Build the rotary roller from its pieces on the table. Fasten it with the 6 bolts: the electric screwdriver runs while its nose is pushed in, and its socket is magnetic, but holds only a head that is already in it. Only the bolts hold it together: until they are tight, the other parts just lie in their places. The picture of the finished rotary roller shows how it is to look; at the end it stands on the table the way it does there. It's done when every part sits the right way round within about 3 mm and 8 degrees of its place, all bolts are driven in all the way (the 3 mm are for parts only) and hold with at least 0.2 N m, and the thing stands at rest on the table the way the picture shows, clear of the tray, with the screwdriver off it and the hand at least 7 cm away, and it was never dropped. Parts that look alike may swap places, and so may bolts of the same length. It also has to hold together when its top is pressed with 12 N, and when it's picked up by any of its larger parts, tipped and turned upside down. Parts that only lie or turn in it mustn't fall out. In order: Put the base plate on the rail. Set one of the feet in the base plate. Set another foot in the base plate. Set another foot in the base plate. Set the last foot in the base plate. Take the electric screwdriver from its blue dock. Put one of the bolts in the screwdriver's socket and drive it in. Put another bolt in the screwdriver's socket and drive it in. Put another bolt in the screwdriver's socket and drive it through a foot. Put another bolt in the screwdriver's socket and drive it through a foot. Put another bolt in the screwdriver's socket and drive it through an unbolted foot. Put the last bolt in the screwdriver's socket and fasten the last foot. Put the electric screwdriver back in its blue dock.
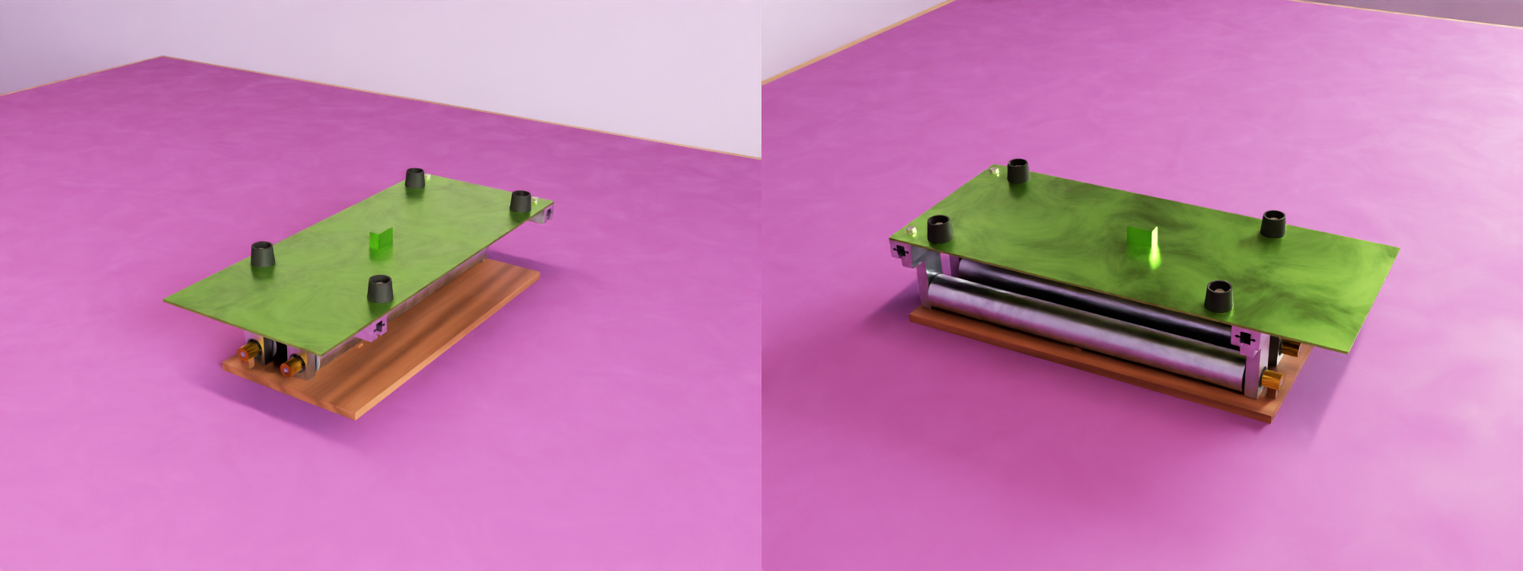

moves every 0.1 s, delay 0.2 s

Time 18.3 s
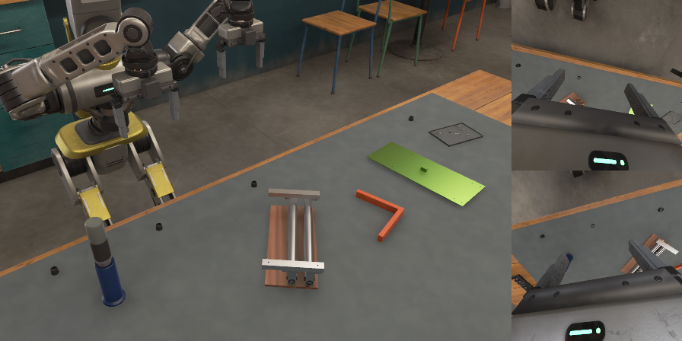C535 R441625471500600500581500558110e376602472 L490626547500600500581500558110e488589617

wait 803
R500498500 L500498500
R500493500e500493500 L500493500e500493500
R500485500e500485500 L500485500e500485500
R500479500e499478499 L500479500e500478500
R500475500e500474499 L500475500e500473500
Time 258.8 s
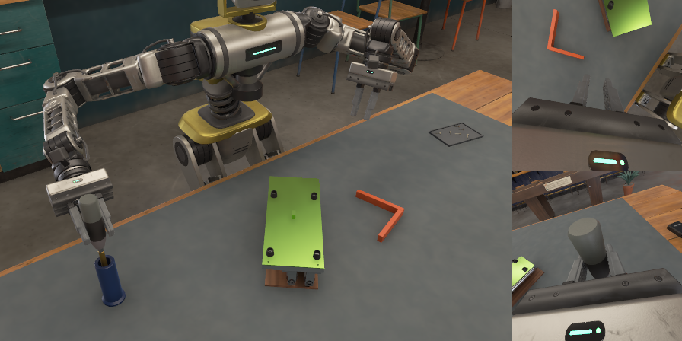C535 R426643406548534419414499449033e378626520 L567644515478592469419500558025e611631584

R516470503500497500500
R526478505500494500500
R535486505500492500500e501495484
R545493505500490500500
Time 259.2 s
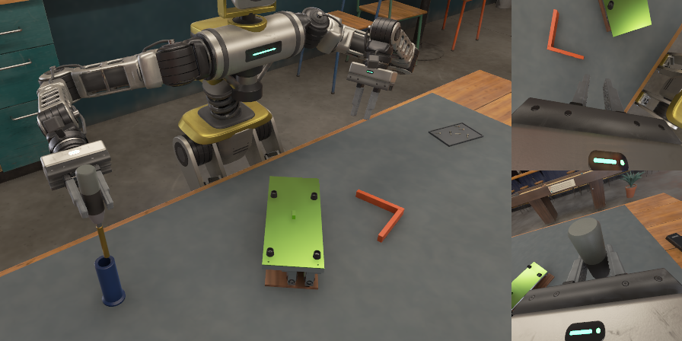C535 R431626407550535421416499446033e377621516 L567644515478592469419500558025e611632584

R550497506501489501500
R552501507501488501500e503493472
R552500507500488500500
R553500507501488500500
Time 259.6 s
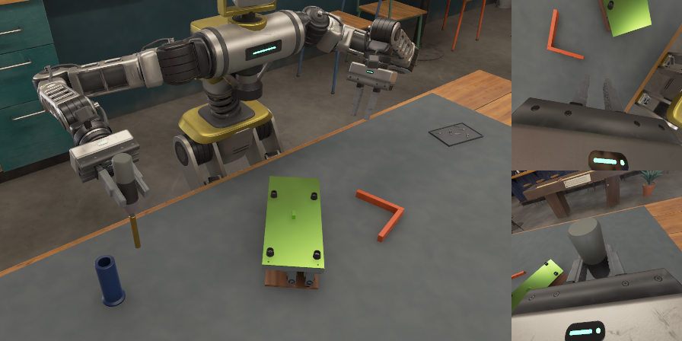C535 R448624409560536429424500435033e378619508 L567644515478592469419500558025e611631584

R553499507501489500500
R552499507500489500500
R552500508500488500500
R551499509500488500500
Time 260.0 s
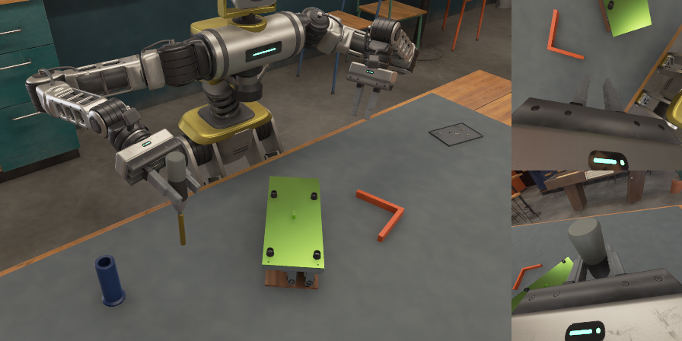C535 R471624411571537440436500423033e381615494 L567644515478592469419500558025e611632584

R550499509500488499500
R550498508500489499500
R551499508500489499500
R551498508499488499500e531488466
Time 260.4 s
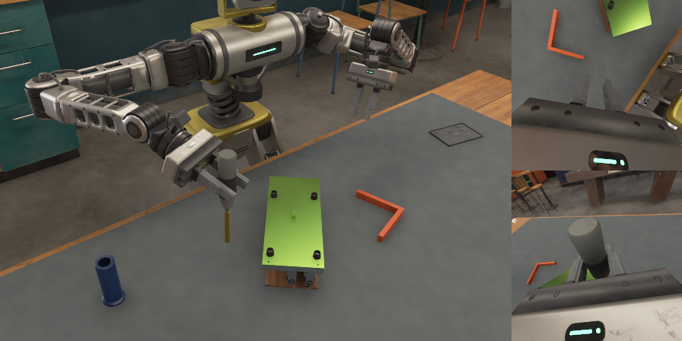C535 R493624414581536454451500413033e388610478 L567644515478592469419500558025e611632584

R549498508499489499500
R544498507500490499500
R536500506500492499500e527492480
R525499504499495499500 Le500501499
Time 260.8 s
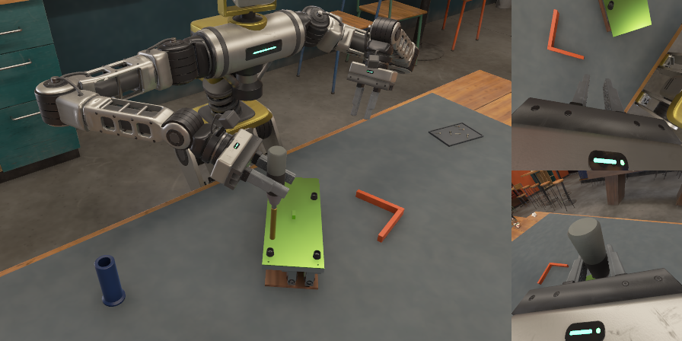C535 R518624417589535470468501405033e404605461 L567644515478592469419500558025e611631584

R516498503499497499500
R507500501500498500500
R502499500
hold
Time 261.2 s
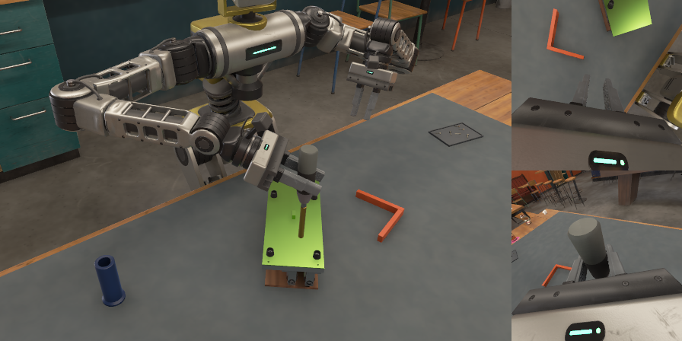C535 R528624418591534477475500403033e410604456 L567644515478592469419500558025e611631584

hold
hold
hold
hold
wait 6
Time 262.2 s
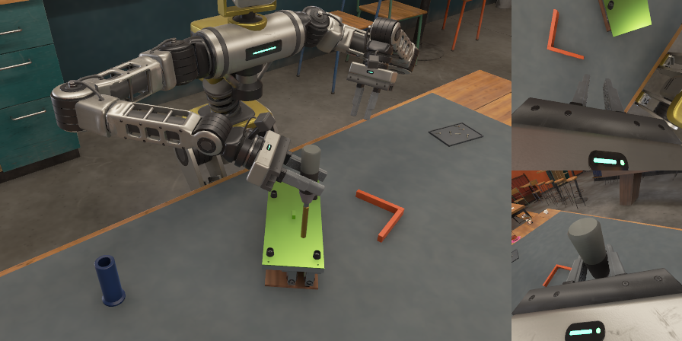C535 R528624418591534477475500403033e410604456 L567644515478592469419500558025e611631584

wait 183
L500500501500499500500
L504501502501496501500
L508503503502493502503
L514505506503488504500
L520507509505482505494
L526510512507477506500
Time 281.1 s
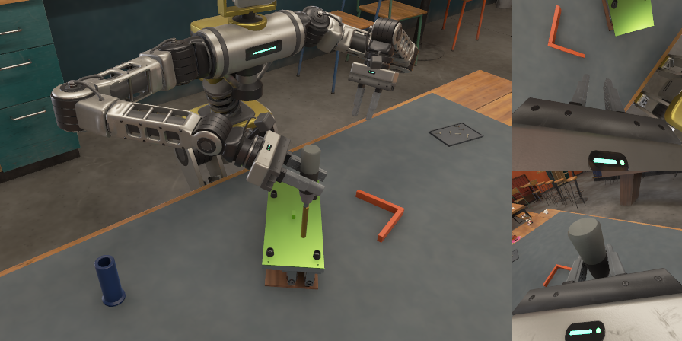C535 R528624418591534477475500403033e410604456 L568644516478593469416498554028e611631586

L530512514507474507497
R500499500 L531513515507472507500
L531512515508471506500
L531512515508470506500
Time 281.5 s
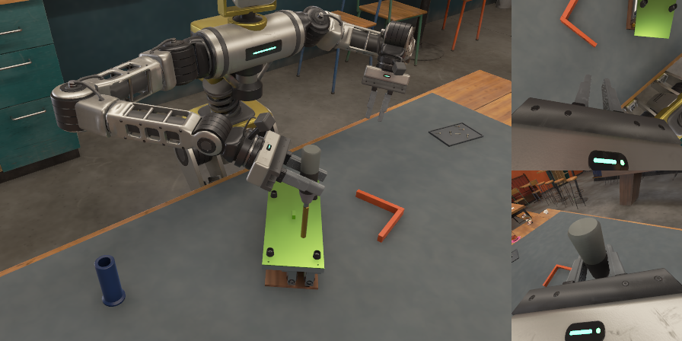C535 R528624418591534477475500403033e410604456 L579649520480594471404487524021e610629597

L531512515507470506500
L530512516507470506500
L530512516507470506497
L529513516506470506507
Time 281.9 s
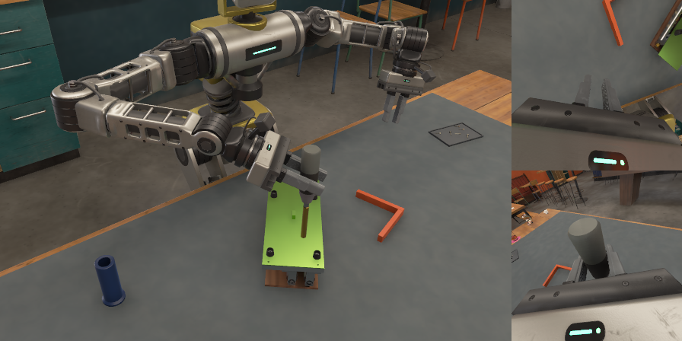C535 R528624418591534477475500403033e410604456 L593654526483595474405477479021e609624609

L529513516506470506500
L529512517506470506500
L530512517506470505500
L530512518506469505500
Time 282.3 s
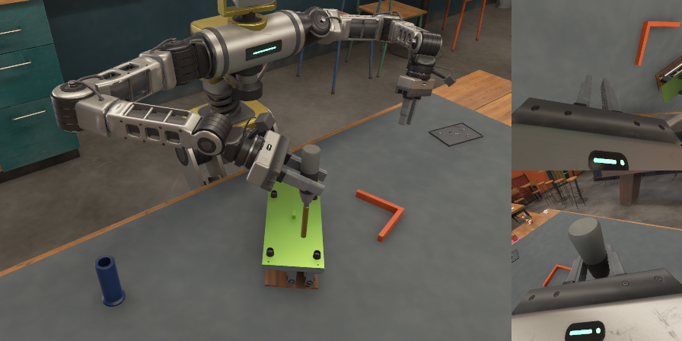C535 R528624418591534477475500403033e410604456 L606659533485596476427473437018e607619617

L529512519506469505496
L528512520506469505500
L527513520506468504500
L527513520505468504500
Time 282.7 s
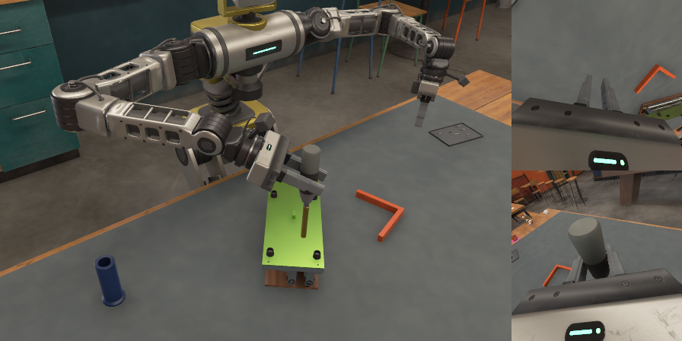C535 R528624418591534477475500403033e410604456 L619665540488597479465476409014e605614621

L528512520505468504500
L528512520505468504500
L527514520504468504497
L526513521504468503500
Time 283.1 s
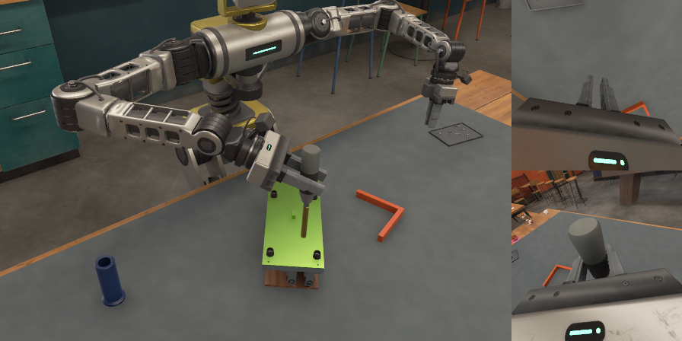C535 R528624418591534477475500403033e410604456 L632671549491598482519484403014e604611623

L526511522504467503500
L526511522504467503500
L526513523504467503500
L525514522504467502500
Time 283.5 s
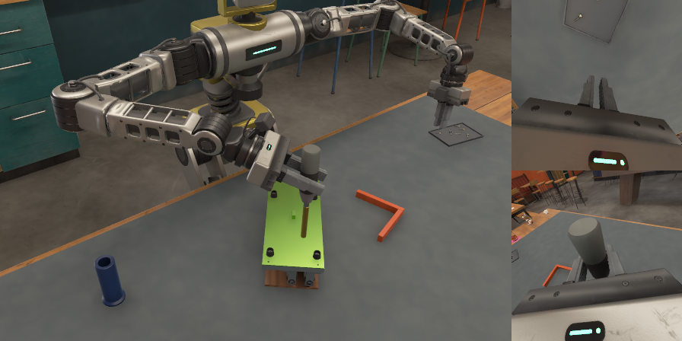C535 R528624418591534477475500403033e410604456 L642675557494598484558491419011e604611623

L524514522503468502503
L521515521503470502500
L519516519503473502495
L515516515502479501500
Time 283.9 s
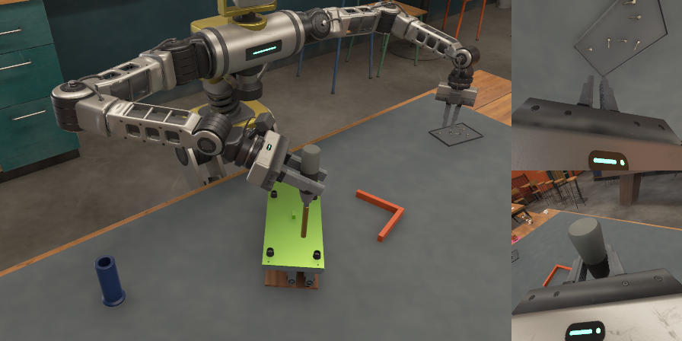C535 R528624418591534477475500403033e410604456 L653681566497599487590497456014e604613622

L510515510501485500500
L505512505501492500500
L503509502
L501505501
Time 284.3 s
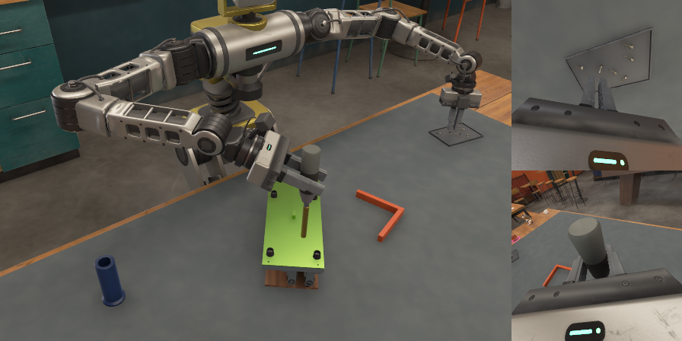C535 R528624418591534477475500403033e410604456 L660689573499599489599500489008e605618620

hold
L500500500
hold
hold
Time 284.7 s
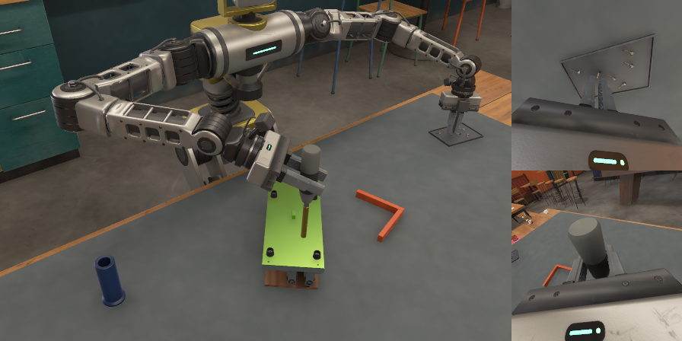C535 R528624418591534477475500403033e410604456 L661691573499599489599500489008e605619620

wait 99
L500501500
L500503501
L500504501
L500505501
L500505500
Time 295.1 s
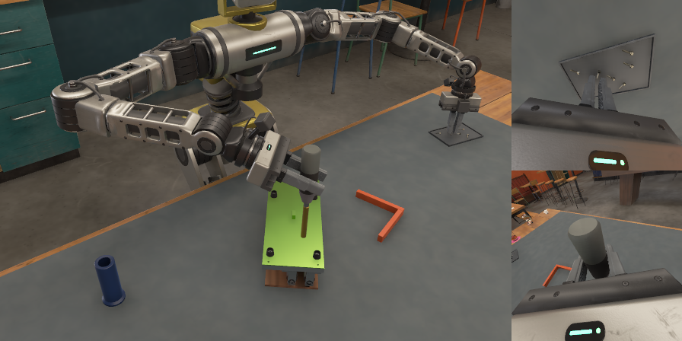C535 R528624418591534477475500403033e410604456 L661691573499599490599500489008e605619620

L499504500
L500503500
L500502500
hold
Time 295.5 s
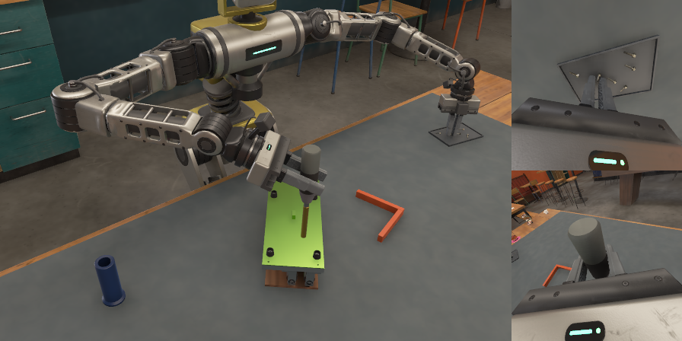C535 R528624418591534477475500403033e410604456 L661693573499599489599500489008e605620620

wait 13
L500501500500500500492
hold
hold
hold
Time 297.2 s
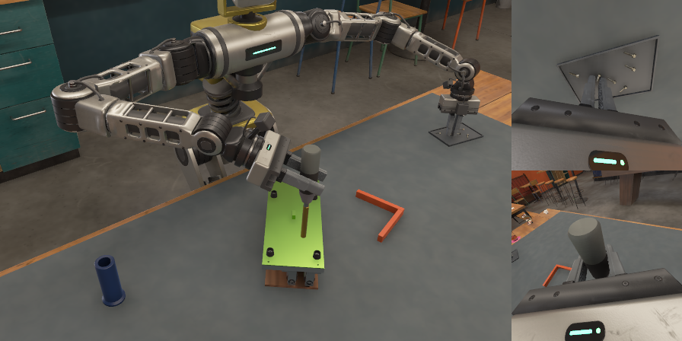C535 R528624418591534477475500403033e410604456 L661693573499599490599500489002e605620620

hold
hold
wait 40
R499499499501500499500 L500498500
R499499496503501498500 L500495500
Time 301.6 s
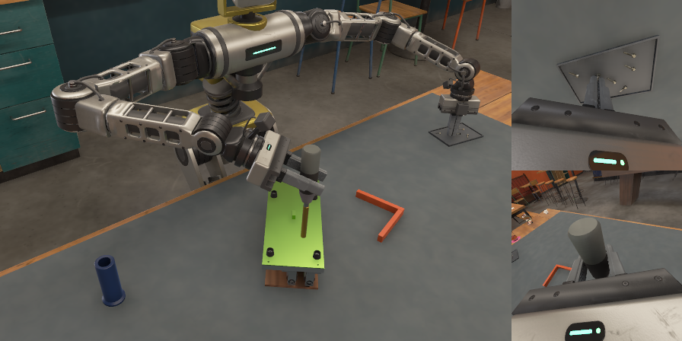C535 R528624418591534477475500403033e410604456 L661693573499599490599500489001e605620620

R499499492505501497500 L498488498499501500500
R499499490506502496500 L495483494498504500500
R498500487509502494500 L489482485497510500500
R497500485511503492500 L481484476494516500500
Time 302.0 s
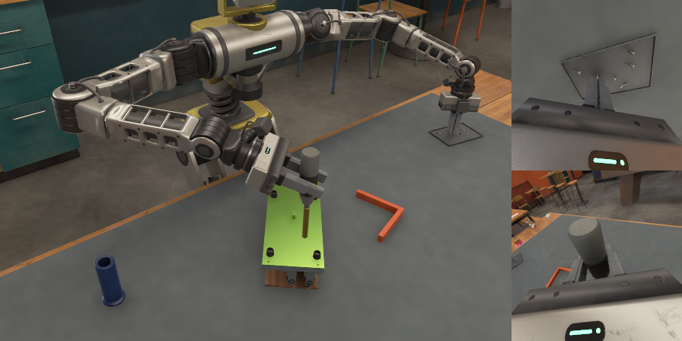C535 R528624416592532478475507404033e410605456 L660690573499599489599500488001e605619620

R497501483512503492500 L473488467492522500500
R498500484512502491500 L467491461490527500500
R498500484512502491500 L464494458489529499500
R497501483513502492500 L464495457488529498500
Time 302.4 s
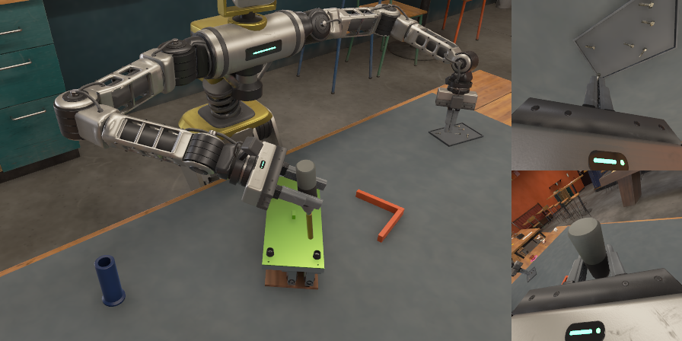C535 R526624409595524479473528408033e411610456 L649683559494598479590497457001e604615622

R497500483513502492500 L464495457488529496500
R497500484513501492500 L466495457487529495500
R497500483512501492500 L467495458486528495500
R497500483512501492500 L466495457486528494500
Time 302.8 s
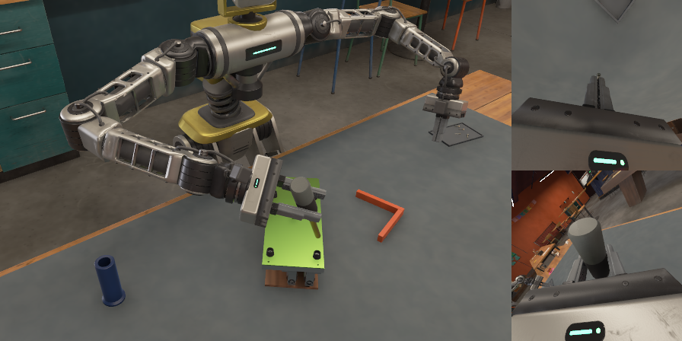C535 R525624402597516480475545414033e412614455 L635682543488594468567484428001e604616622

R497501485511500493500 L465495456486527493500
R498501487510500494500e507505497 L464495455485527492500
R498501490508500495500 L464495455484526491500
R499500494505500497500 L465494454484525490500
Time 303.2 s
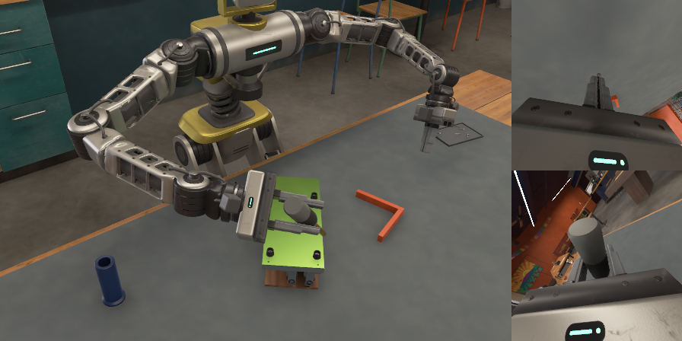C535 R524625395598508482481562424033e416619454 L619679525480587456531463413001e605623617

R499499497 L465494454483525489500e502522477
R499499499501500499500 L464495456483524488500
L465494457483523488500
L465494456482523487500
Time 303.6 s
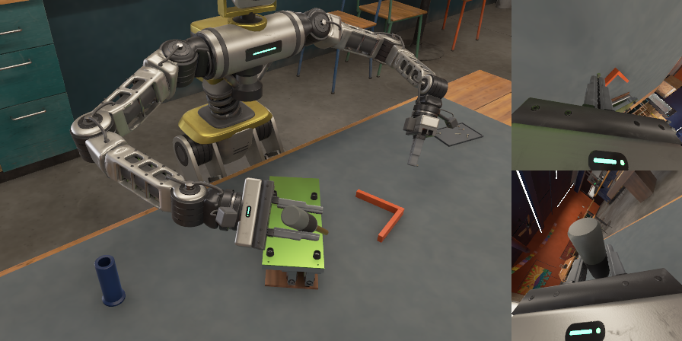C535 R523625393598505482484567428033e417620453 L604677506473578444491440420001e606634609

L465494455481522486500
L464495456481521485500
L464495456481520484500
L465495457481519484500
